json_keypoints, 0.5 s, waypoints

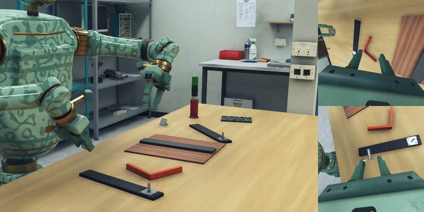R 424 -180 136, 2 62 -78, 98 -15 -10, 37. L 462 157 203, -3 -53 -85, 17 83 -52, 50. Base. Camera 1165 -1198 502, -43 88 -20, 89 45 2
{"right": {"points": [422.2, -255.2, 229.4, 396.0, -176.2, 138.4, 452.2, -184.7, 132.8]}, "left": {"points": [466.2, 220.1, 304.9, 468.1, 185.9, 184.7, 456.1, 127.8, 221.2]}, "base": [0.0, 0.0, 0.000]}

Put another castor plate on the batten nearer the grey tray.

{"right": {"points": [468.0, -190.6, 226.0, 447.5, -88.1, 162.7, 494.6, -89.8, 162.1]}, "left": {"points": [476.3, 179.3, 268.0, 449.4, 112.9, 165.6, 494.1, 74.4, 202.6]}, "base": [0.0, -0.1, 0.000]}
